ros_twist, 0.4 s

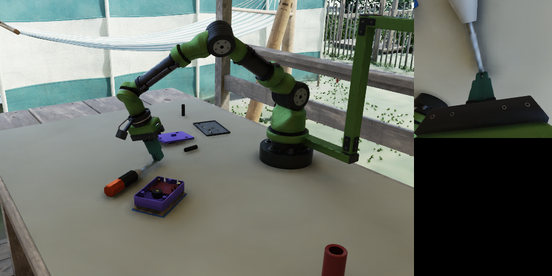R 365 -187 28, -33 12 -94, 46 -84 -27, 2. Camera 923 906 548, -53 -77 -35, -83 56 1

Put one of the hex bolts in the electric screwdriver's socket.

twist: {linear: {x: 0.005, y: -0.005, z: -0.003}, angular: {x: 0.59, y: 0.32, z: 0.01}}
gripper: {position: 0.004}
